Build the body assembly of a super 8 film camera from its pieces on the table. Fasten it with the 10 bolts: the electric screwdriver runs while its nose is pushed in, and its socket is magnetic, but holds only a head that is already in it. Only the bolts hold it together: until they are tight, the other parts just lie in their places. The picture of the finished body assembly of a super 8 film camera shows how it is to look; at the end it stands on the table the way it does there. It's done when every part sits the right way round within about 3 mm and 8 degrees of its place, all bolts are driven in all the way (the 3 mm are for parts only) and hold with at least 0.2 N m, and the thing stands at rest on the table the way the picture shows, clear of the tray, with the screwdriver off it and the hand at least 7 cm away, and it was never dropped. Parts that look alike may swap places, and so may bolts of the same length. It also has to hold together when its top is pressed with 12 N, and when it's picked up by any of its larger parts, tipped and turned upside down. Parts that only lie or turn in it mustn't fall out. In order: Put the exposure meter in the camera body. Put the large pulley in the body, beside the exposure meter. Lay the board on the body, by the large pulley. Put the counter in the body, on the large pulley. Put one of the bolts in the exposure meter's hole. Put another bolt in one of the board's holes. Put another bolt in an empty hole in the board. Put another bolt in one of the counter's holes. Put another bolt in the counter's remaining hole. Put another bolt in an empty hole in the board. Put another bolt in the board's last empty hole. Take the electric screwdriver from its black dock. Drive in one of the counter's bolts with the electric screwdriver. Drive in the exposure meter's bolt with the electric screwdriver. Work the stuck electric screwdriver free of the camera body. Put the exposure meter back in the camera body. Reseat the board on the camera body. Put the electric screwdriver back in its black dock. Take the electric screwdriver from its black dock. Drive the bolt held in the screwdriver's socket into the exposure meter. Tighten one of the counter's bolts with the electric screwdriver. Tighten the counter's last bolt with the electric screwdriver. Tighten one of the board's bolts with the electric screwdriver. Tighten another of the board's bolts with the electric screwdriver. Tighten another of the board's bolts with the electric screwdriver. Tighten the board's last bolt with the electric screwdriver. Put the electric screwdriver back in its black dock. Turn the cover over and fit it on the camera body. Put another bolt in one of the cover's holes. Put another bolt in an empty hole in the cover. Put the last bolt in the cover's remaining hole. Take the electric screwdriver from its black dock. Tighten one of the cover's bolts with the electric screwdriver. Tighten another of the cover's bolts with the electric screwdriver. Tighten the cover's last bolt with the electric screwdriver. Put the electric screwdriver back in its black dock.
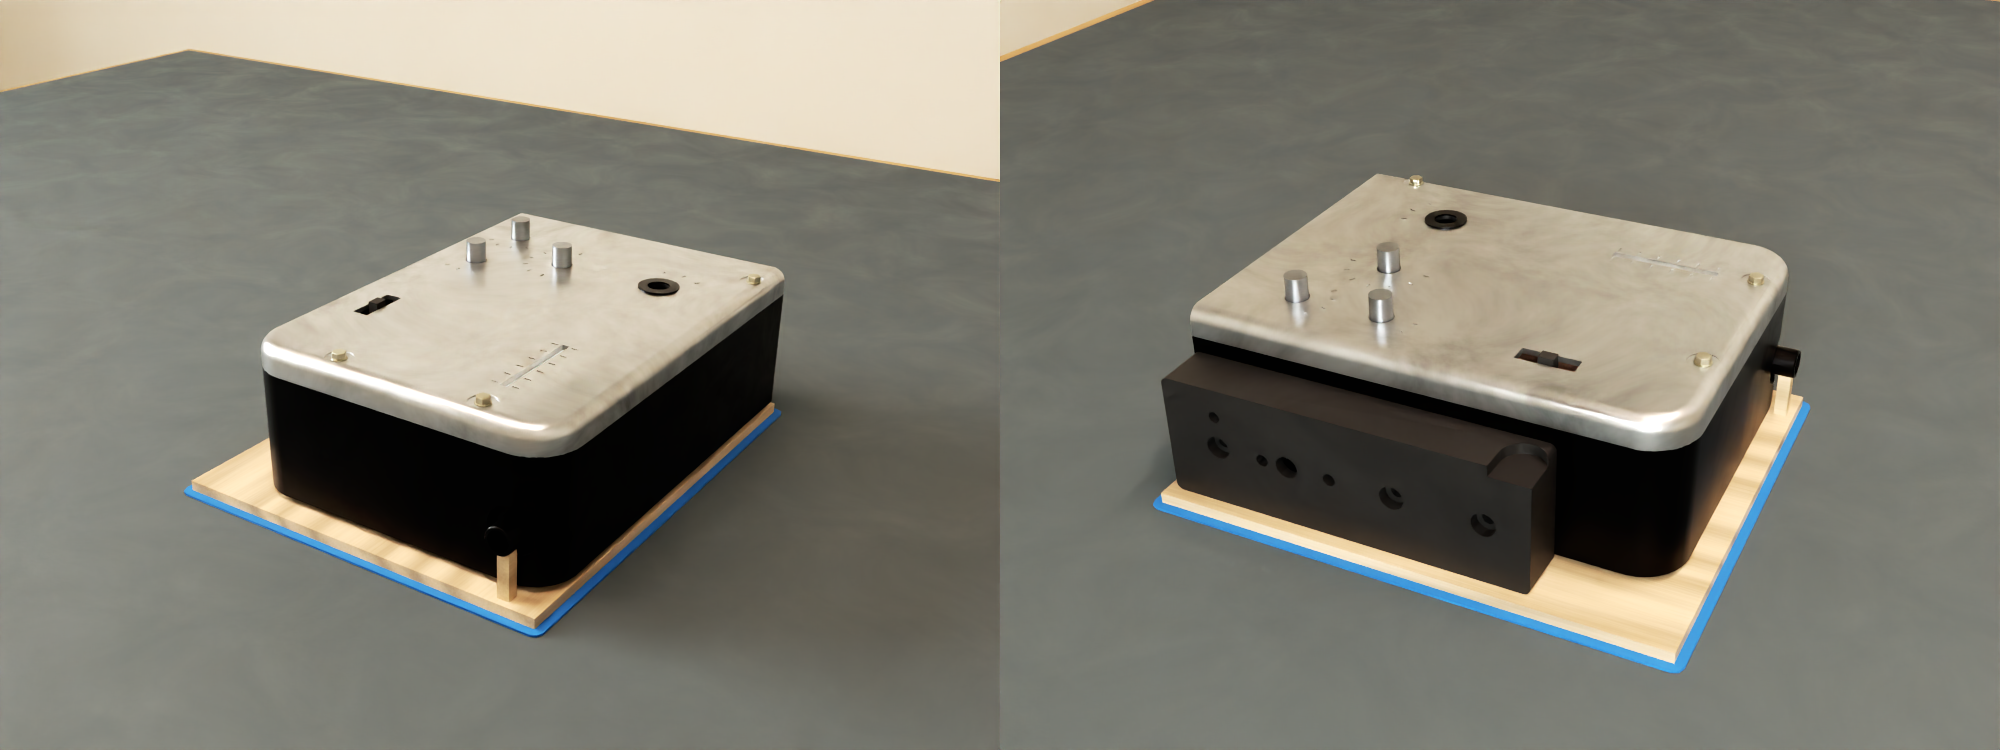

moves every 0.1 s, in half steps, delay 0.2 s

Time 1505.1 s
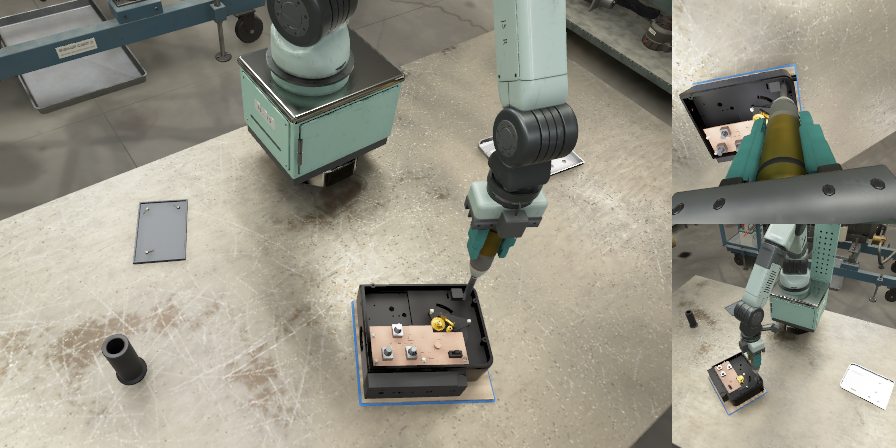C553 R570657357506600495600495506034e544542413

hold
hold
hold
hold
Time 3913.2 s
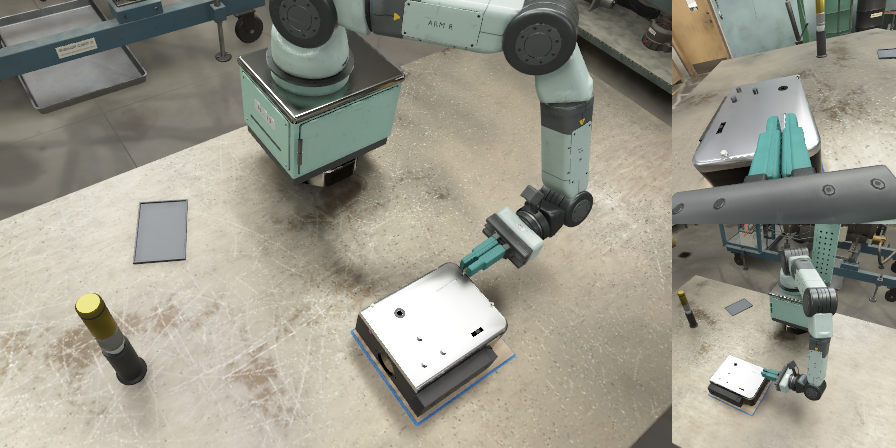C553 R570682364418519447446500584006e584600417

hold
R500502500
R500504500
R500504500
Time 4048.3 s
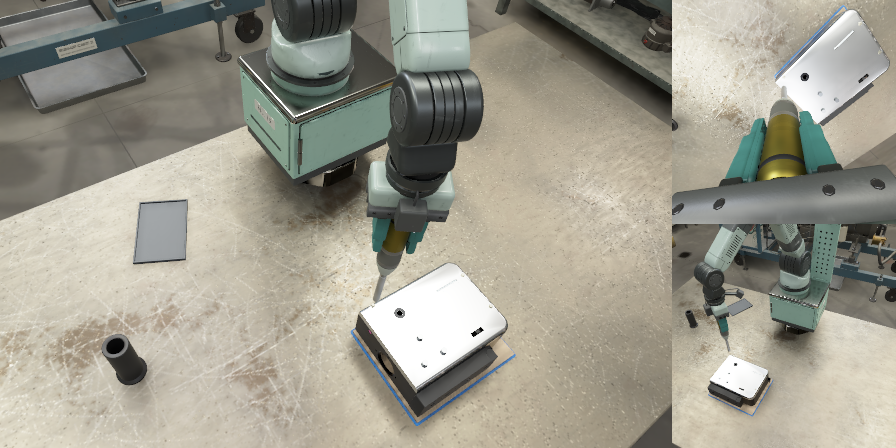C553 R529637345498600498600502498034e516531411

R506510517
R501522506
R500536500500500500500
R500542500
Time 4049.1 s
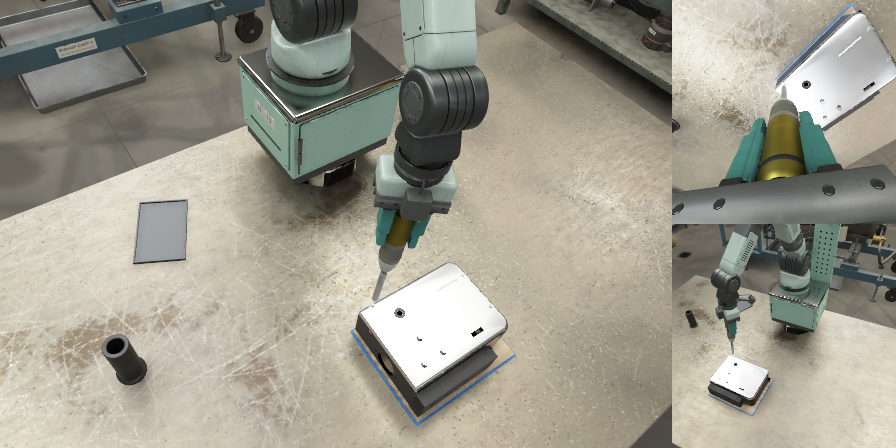C553 R531645350494599491600505498034e519531413

hold
hold
hold
hold
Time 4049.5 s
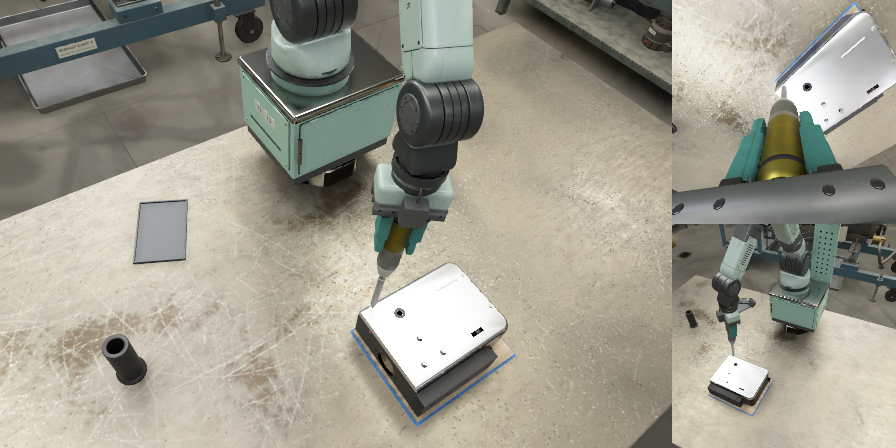C553 R531648350494599491600505498034e519532411

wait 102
R500502500
R500506500
R500508500
R500506500
R500506500
R500504500
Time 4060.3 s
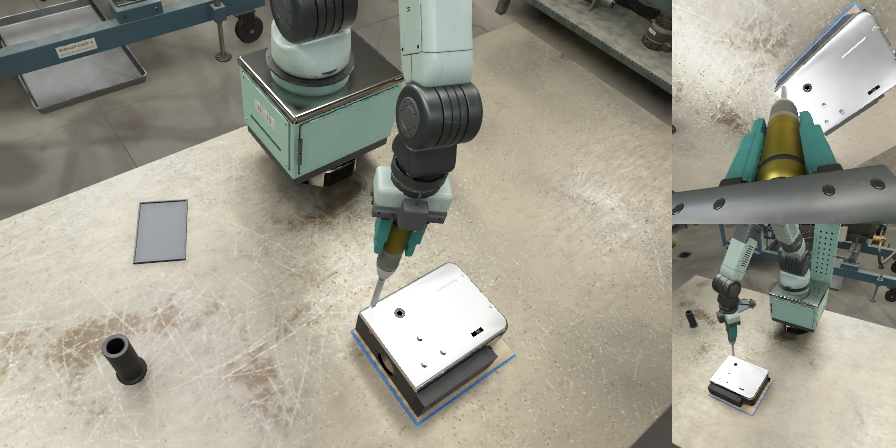C553 R531649350494599491600505498034e520532411

R500504500
hold
R499502498502500499500
R497502495503500498500
R495500492505500497500
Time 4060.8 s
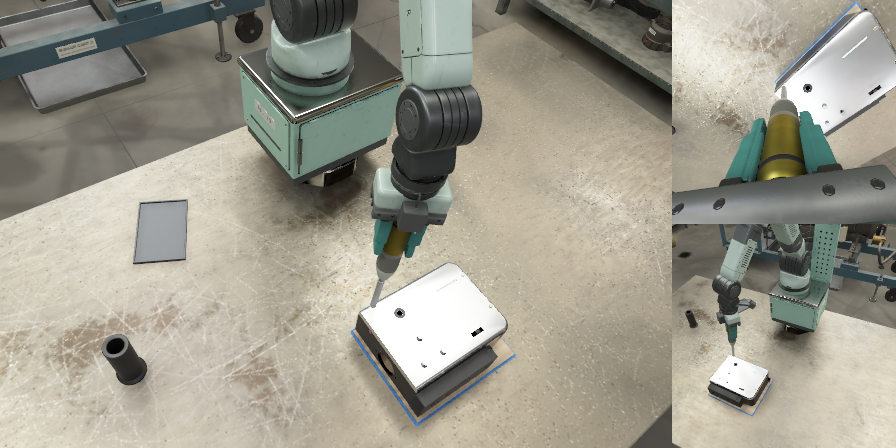C553 R531649350494599491600506498034e520532410

R495500492505500497500
R495500492505500497500
R495500492505500497500
R495498492505500497500
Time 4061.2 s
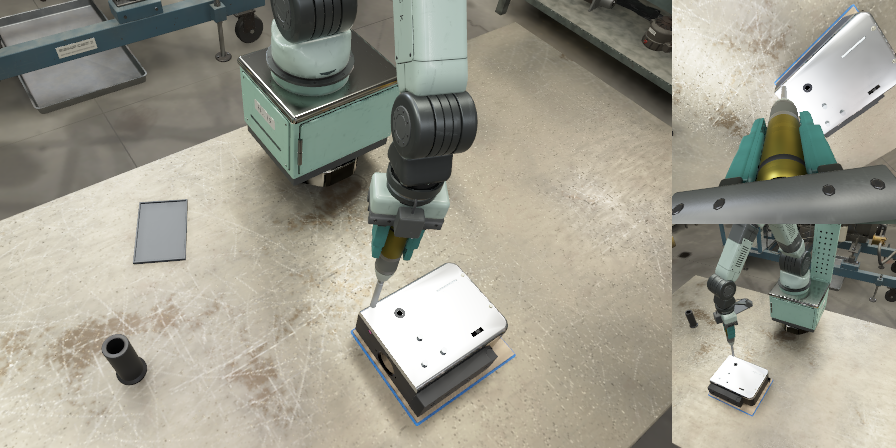C553 R530649349497600495600503498034e519533408

R495498492505500497500
R495498492
R497500495502500499500
R499506498
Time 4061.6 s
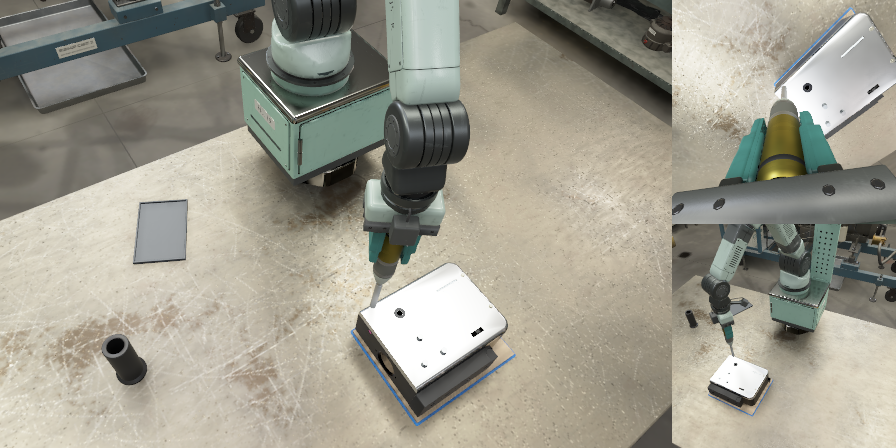C553 R529649347499600500600501498034e517534405

R498508501
R498508501
R498508501
R500506500500500500500
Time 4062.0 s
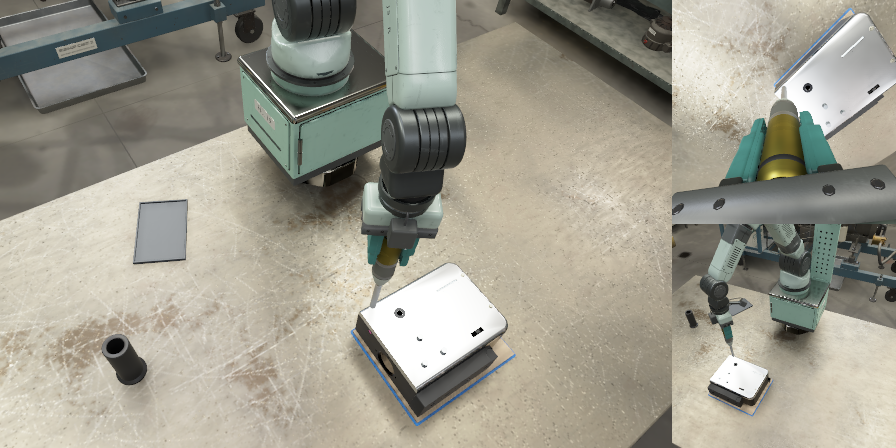C553 R529650347500600500600500498034e517535404

R500506500
hold
hold
hold
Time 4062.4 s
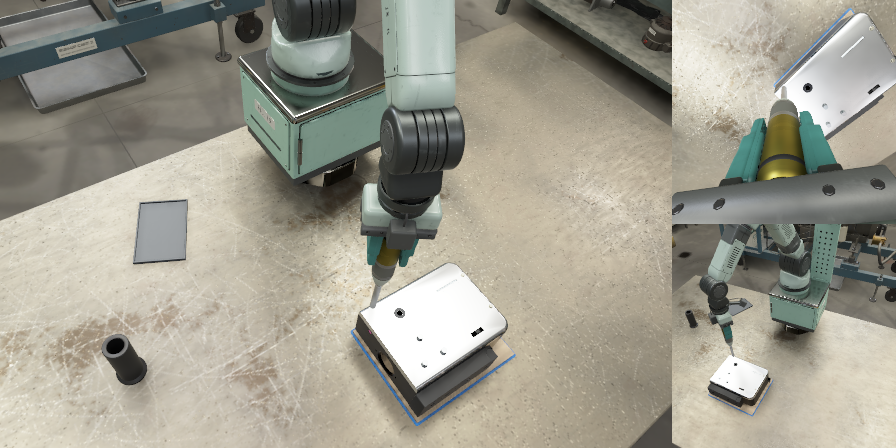C553 R529650347500600501600500498034e517535404

hold
hold
hold
R499506503
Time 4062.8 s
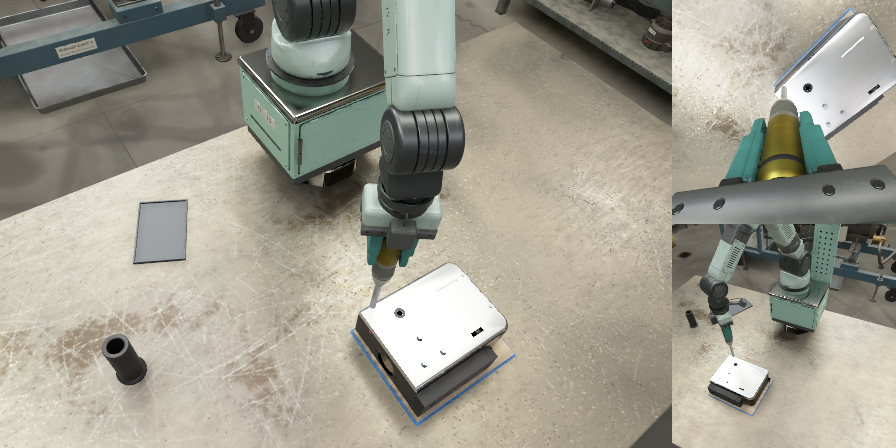C553 R529650347500600501600500498034e517535404

hold
hold
R500506500
hold
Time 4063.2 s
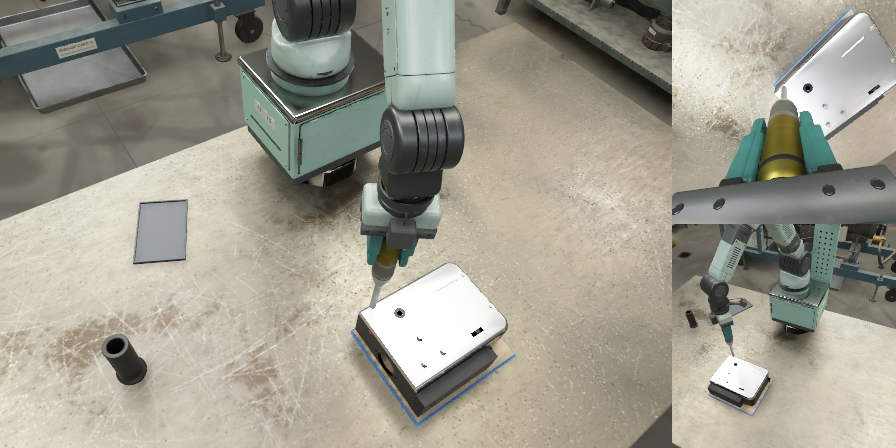C553 R529650347500600500600500498034e517535404

hold
hold
hold
R501506502
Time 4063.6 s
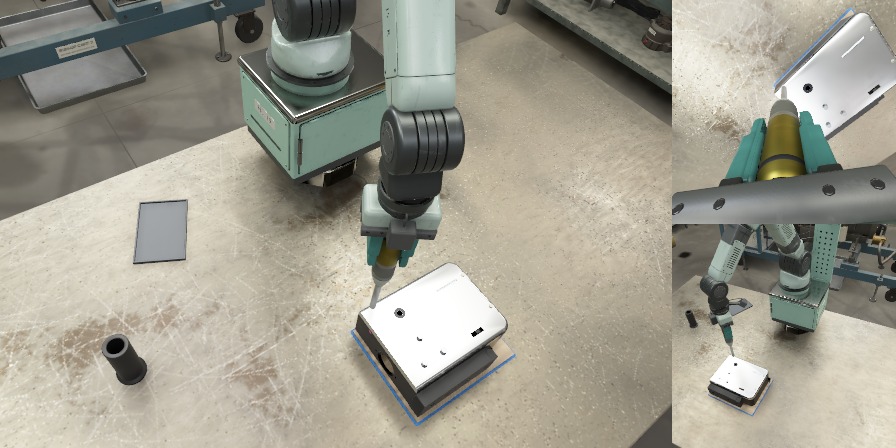C553 R529650347500600501600500498034e517535404

hold
hold
hold
hold
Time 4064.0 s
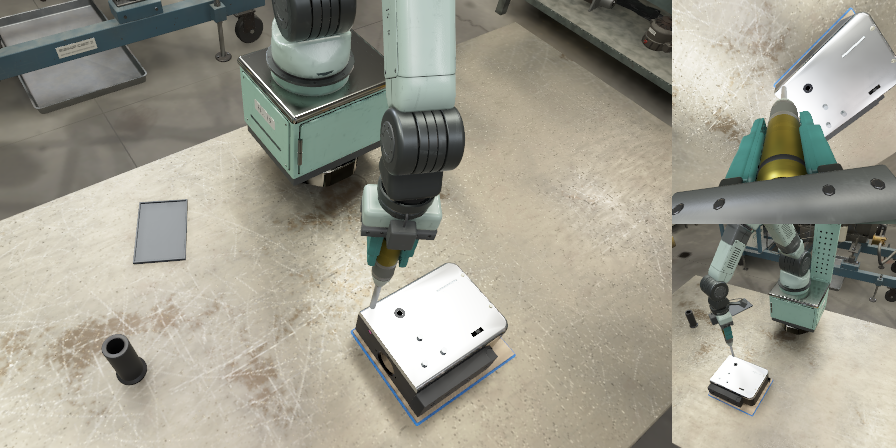C553 R529650347500600500600500498034e517535404

R501506502
hold
hold
hold
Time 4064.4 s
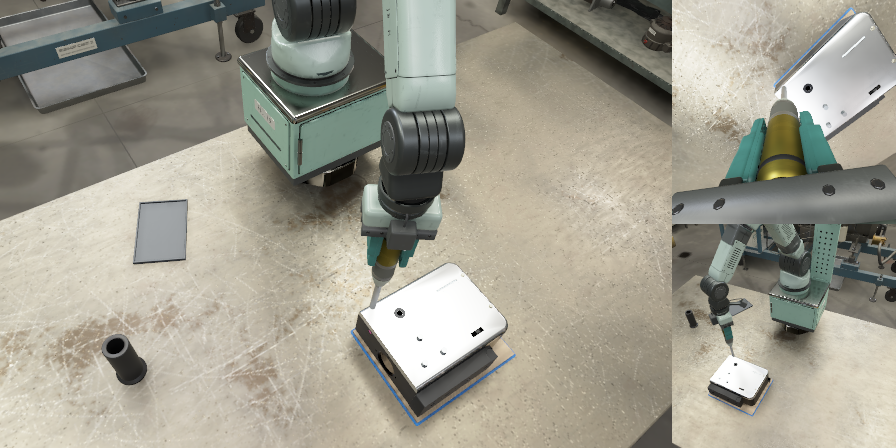C553 R529651347500600500600500498034e517535404

R500506500
hold
R499506503
hold
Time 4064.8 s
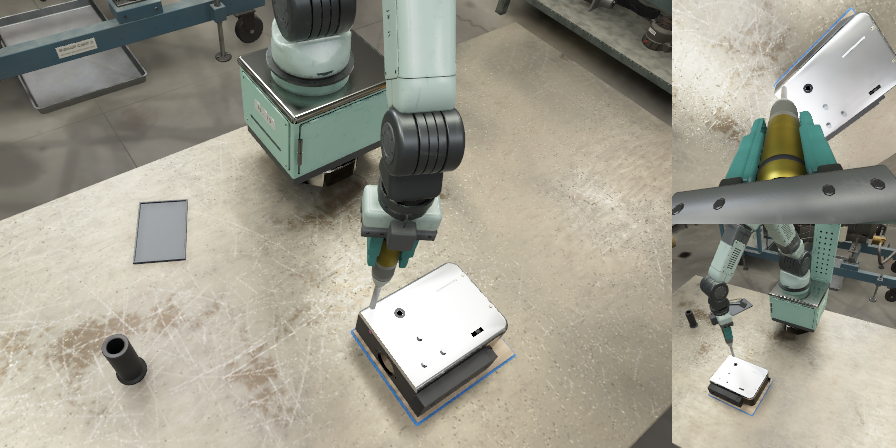C553 R529651347500600501600500498034e517535404

hold
hold
R500506500
hold
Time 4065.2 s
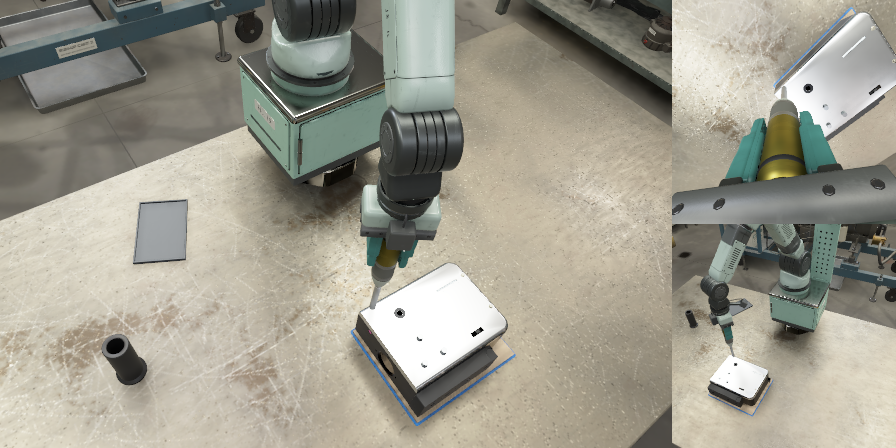C553 R529651347500600500600500498034e517535404

hold
hold
hold
hold
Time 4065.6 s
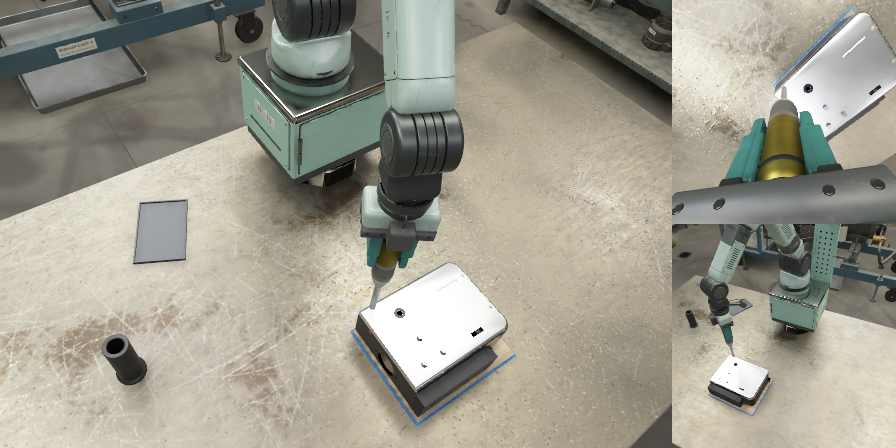C553 R529651347500600501600500498034e517535404

hold
R501506502
hold
hold
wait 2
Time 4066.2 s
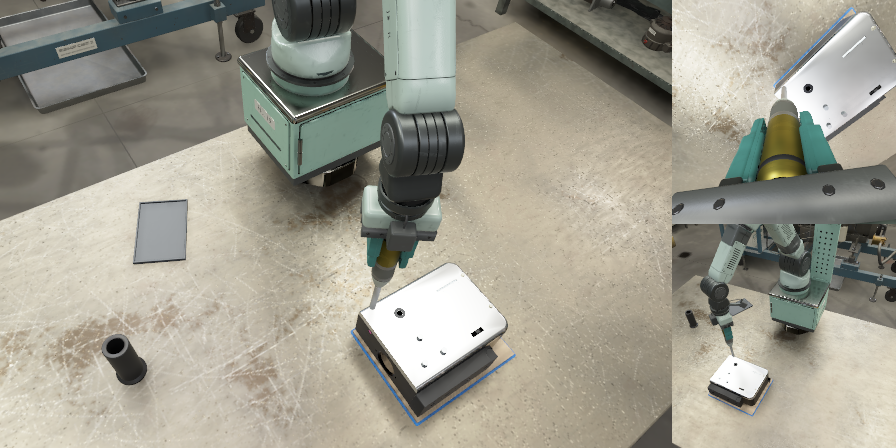C553 R529651347500600500600500498034e517535404

R499508503
hold
hold
hold
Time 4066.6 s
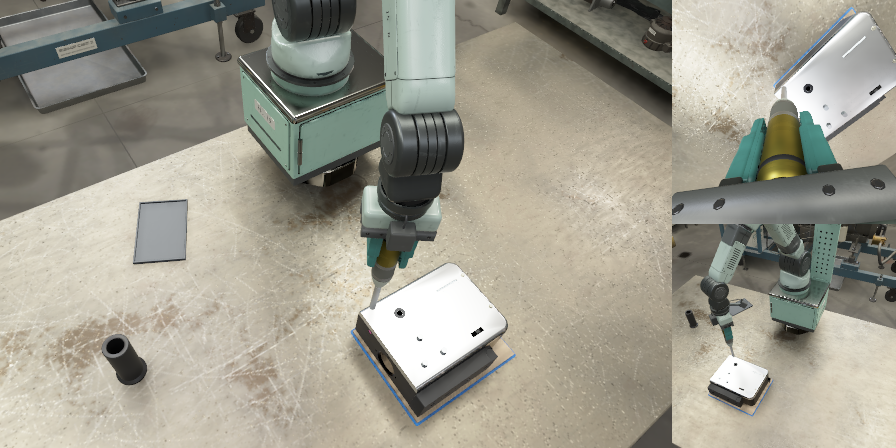C553 R529651347500600500600500498034e517535404

R500506500
hold
hold
hold
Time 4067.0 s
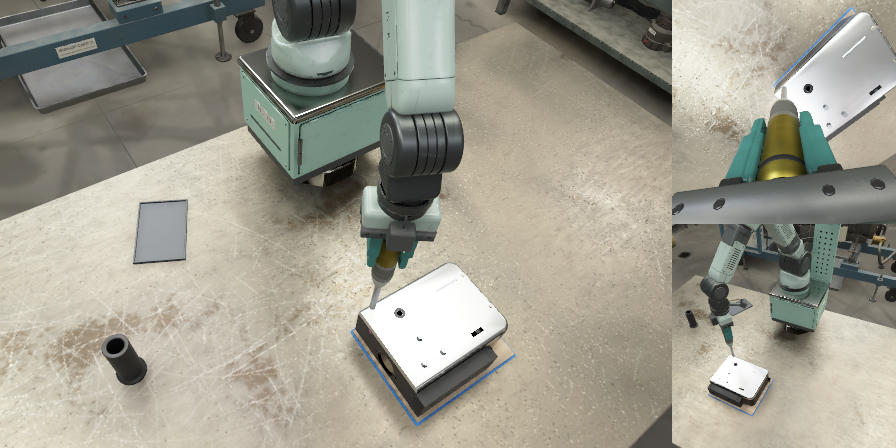C553 R529651347500600501600500498034e517535403

hold
hold
hold
hold
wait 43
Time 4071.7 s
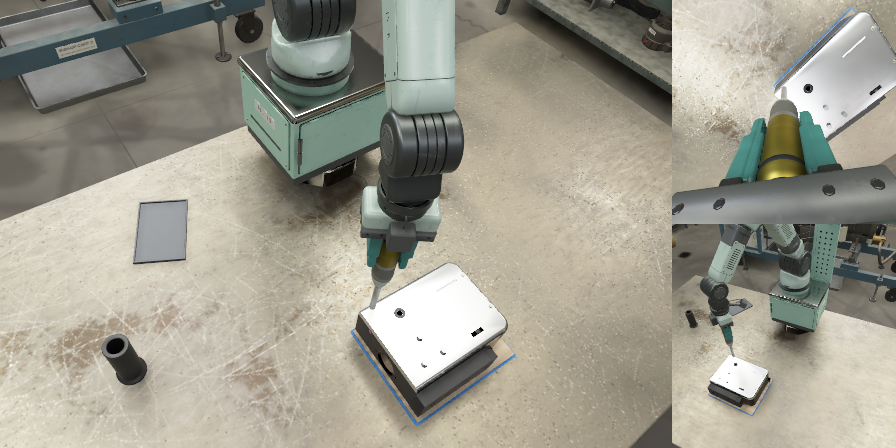C553 R529651347500600501600500498034e517535403

hold
hold
hold
hold
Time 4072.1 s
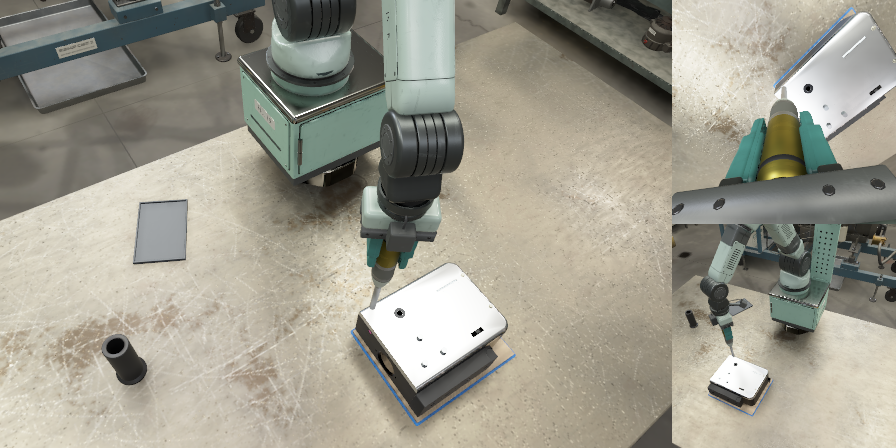C553 R529651347500600501600500498034e517535403

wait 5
R499504503
R499498503
R501496502
R500496500
R500496500
R500494500
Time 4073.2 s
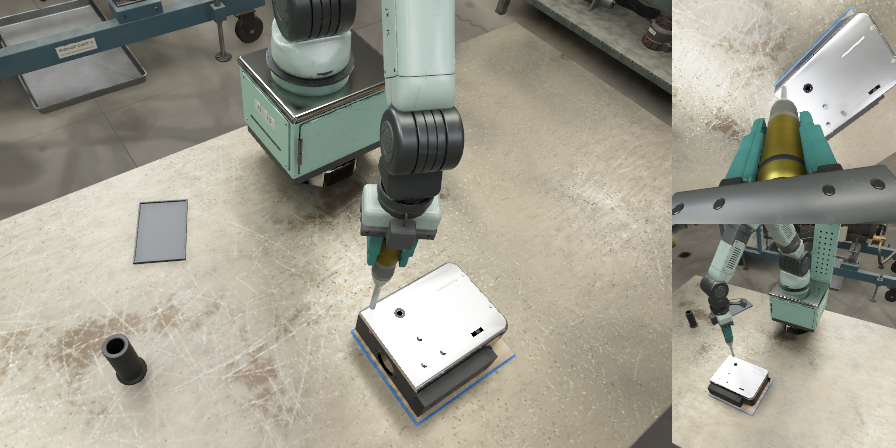C553 R529650347500600500600500498034e517535404

R501492502
hold
R500490500
R499492498
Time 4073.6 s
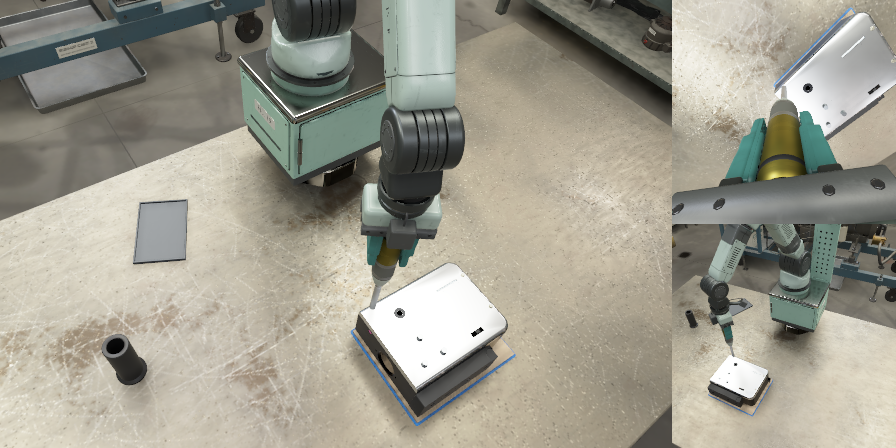C553 R529650347500600500600500498034e517535404

R500494500
hold
hold
hold
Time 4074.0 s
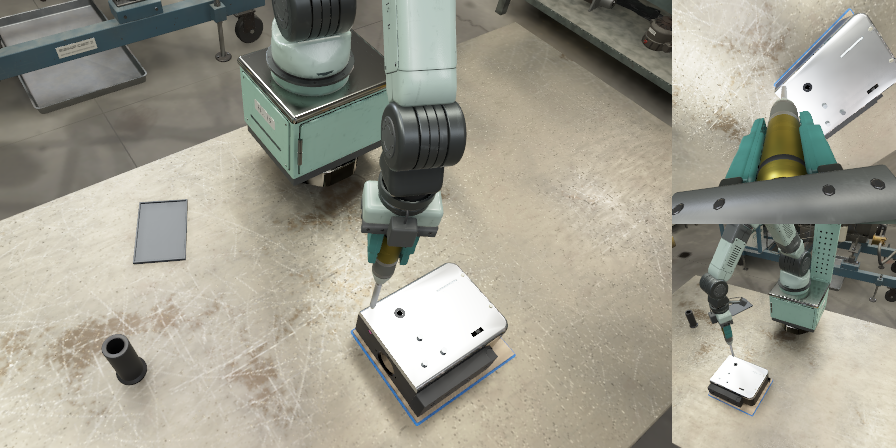C553 R529649347500600500600500498034e516534405

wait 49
R500494500
R500488500
R500478500
R499466498
R492464495
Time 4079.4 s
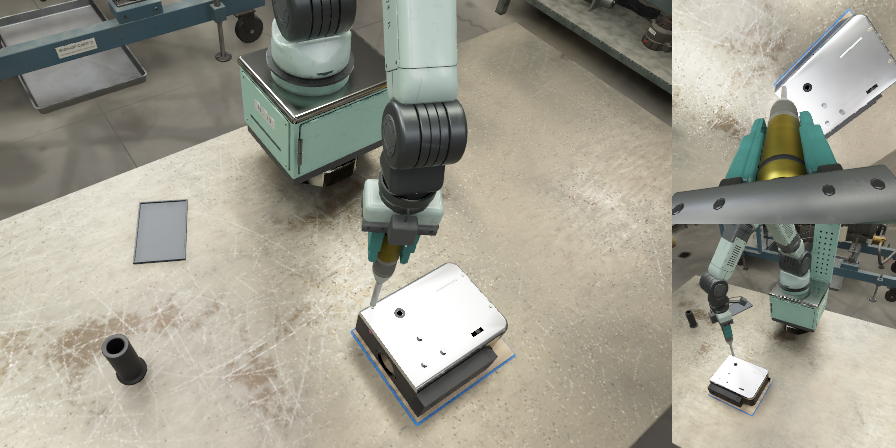C553 R529648347500600501600500498034e516534405

R480476491
R462488484
R441496473
R423500468
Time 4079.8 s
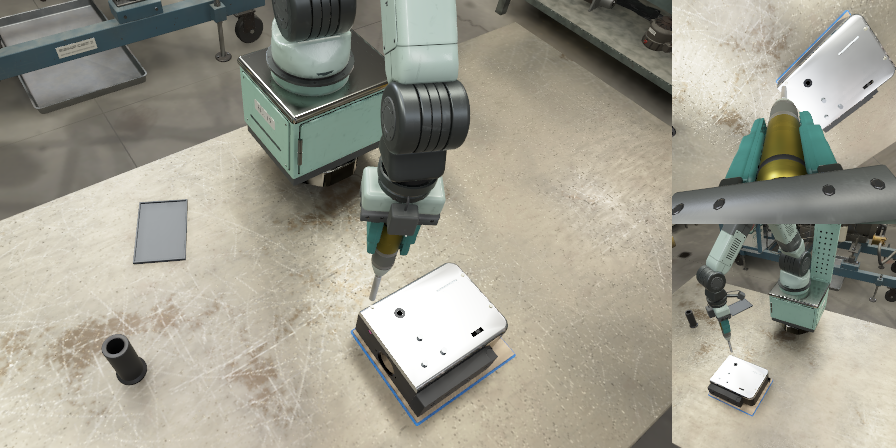C553 R527642346500600501600500498034e515532408

R413502467
R406502466
R406500466
R404496467
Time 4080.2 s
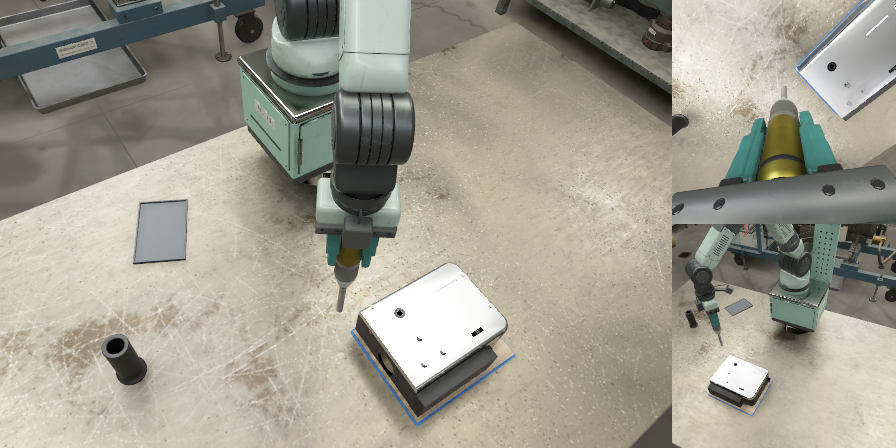C553 R512642340500600501600500498034e509534404

R405496472
R400496475
R405496476
R399494478
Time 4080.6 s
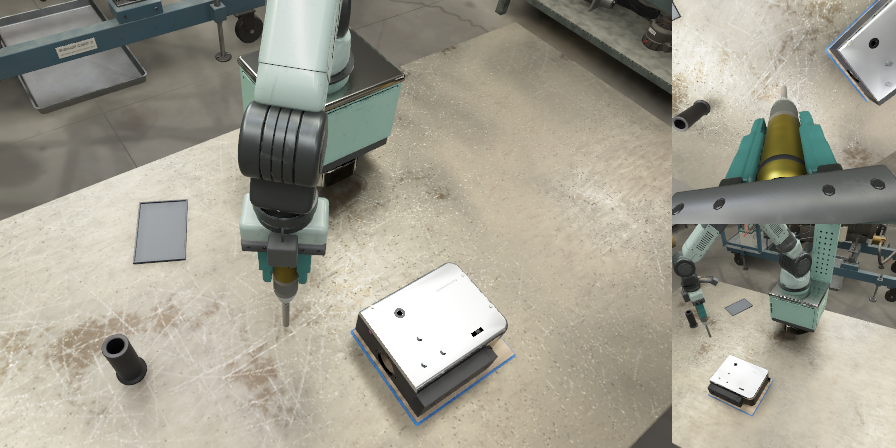C553 R491642333500600501600500498034e501536399

R400494480
R396492480
R397490482498500501500
R397488486
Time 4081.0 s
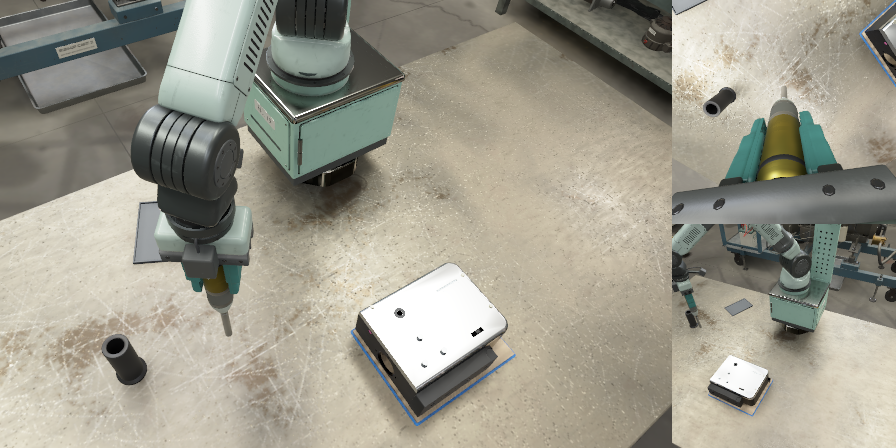C553 R470641328500600501600500498034e492540394

R396488492
R402488495
R410488495
R430490497
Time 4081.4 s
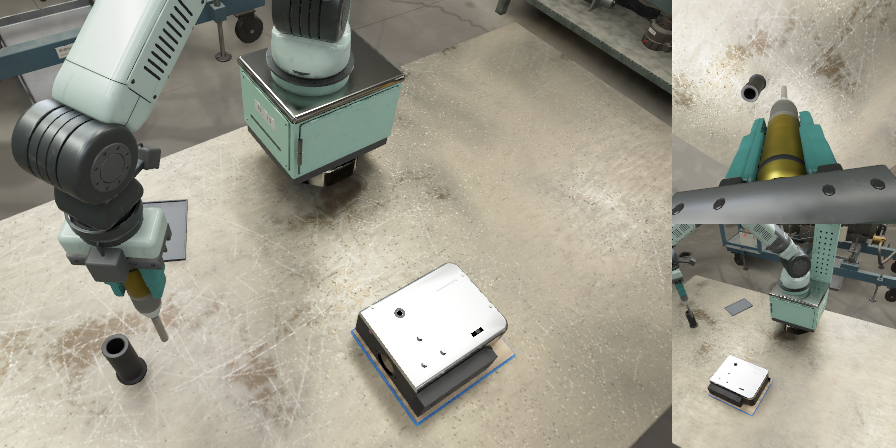C553 R445639325500600500600500498034e479546389

R457498499
R478504499
R493512500
R497514499
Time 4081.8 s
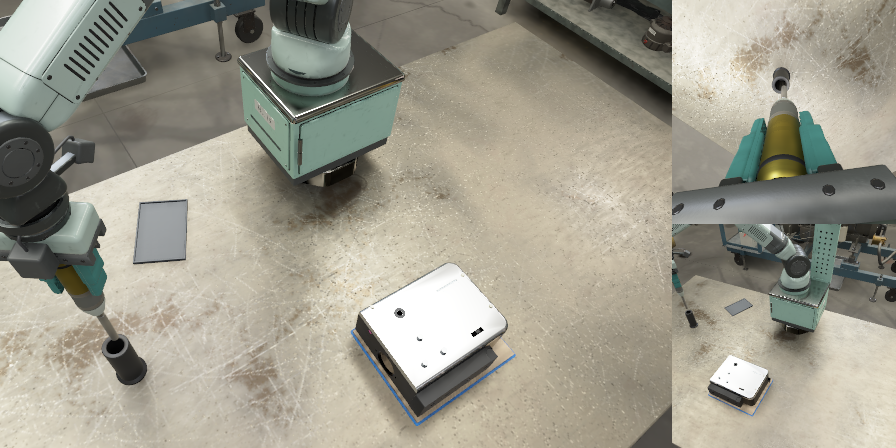C553 R432637324500600500600500498034e474549388

R500510500
R500504500
hold
hold
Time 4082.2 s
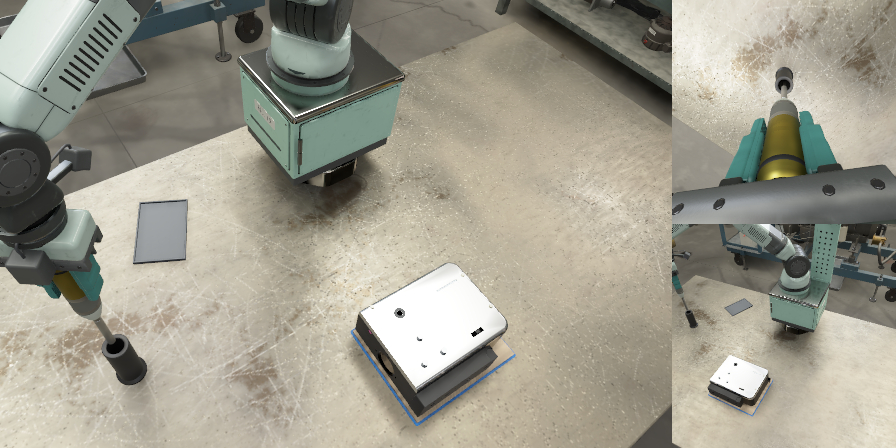C553 R431640324499600500600501498034e473550387

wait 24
R500500500
R500506500
R500516500
R500528500
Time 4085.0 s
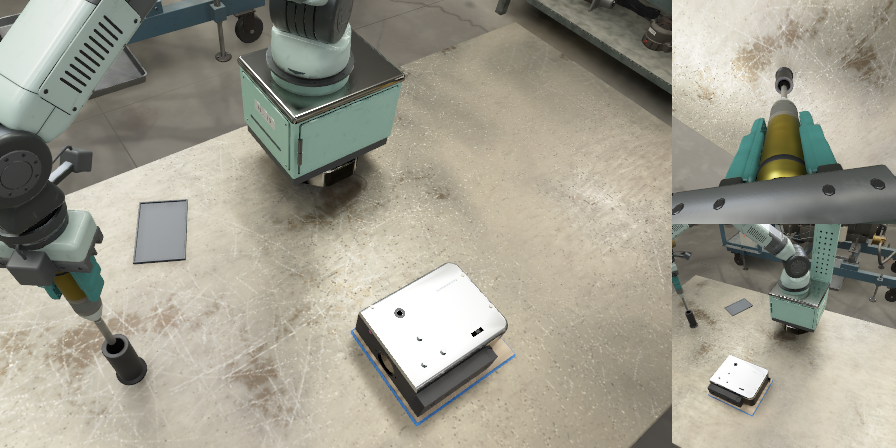C553 R431641324499600500600501498034e473551387

R500540500
R501552502
R500562500
R500564500
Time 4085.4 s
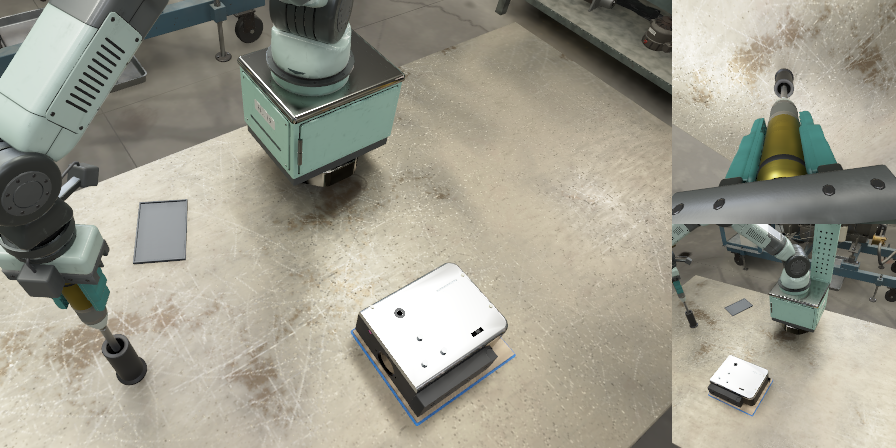C553 R431650324499600500600501498034e472554384

R500560500
R500552500
R500544500
R502530499
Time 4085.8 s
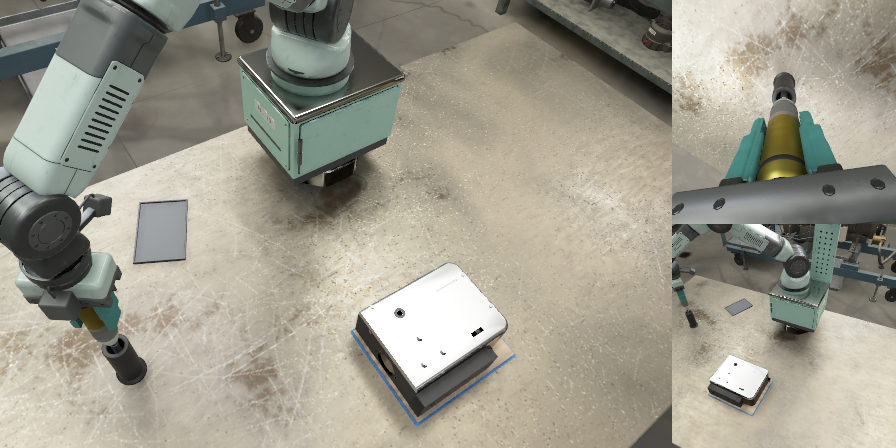C553 R431662324500600500600501498034e470558381

R502516499
R500508500
hold
hold
